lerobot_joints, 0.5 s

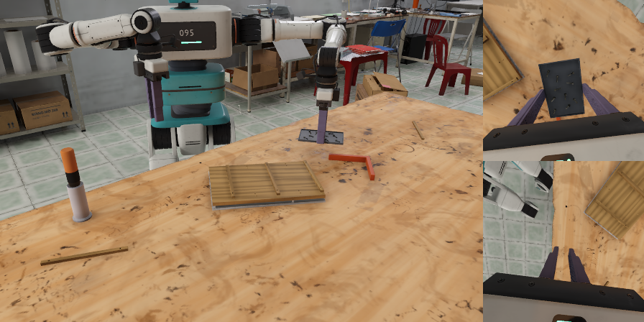R joints 96 30 -82 98 -83 101 -46, 451 -110 198, 0 0 -100, 91 42 0, 26. L joints 105 82 -112 110 -91 82 -86, 385 428 73, 0 1 -100, -92 40 0, 96. Torso joints 301. Base. Camera 1519 -37 580, -88 15 -45, 17 99 0
{"right_j1.pos": 96.4, "right_j2.pos": 29.8, "right_j3.pos": -81.7, "right_j4.pos": 97.9, "right_j5.pos": -82.8, "right_j6.pos": 100.6, "right_j7.pos": -45.6, "right_grip.pos": 20, "left_j1.pos": 104.7, "left_j2.pos": 82.0, "left_j3.pos": -112.3, "left_j4.pos": 110.0, "left_j5.pos": -91.3, "left_j6.pos": 82.3, "left_j7.pos": -85.6, "left_grip.pos": 75, "t1.pos": 300.8, "forward.pos": 0.0, "left.pos": 0.0, "turn_left.pos": 0.0}

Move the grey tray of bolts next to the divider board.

{"right_j1.pos": 95.3, "right_j2.pos": 30.1, "right_j3.pos": -81.8, "right_j4.pos": 98.5, "right_j5.pos": -83.8, "right_j6.pos": 100.0, "right_j7.pos": -45.4, "right_grip.pos": 20, "left_j1.pos": 103.0, "left_j2.pos": 74.7, "left_j3.pos": -113.3, "left_j4.pos": 118.2, "left_j5.pos": -92.2, "left_j6.pos": 78.9, "left_j7.pos": -64.4, "left_grip.pos": 69, "t1.pos": 309.0, "forward.pos": -0.2, "left.pos": 0.0, "turn_left.pos": 0.0}
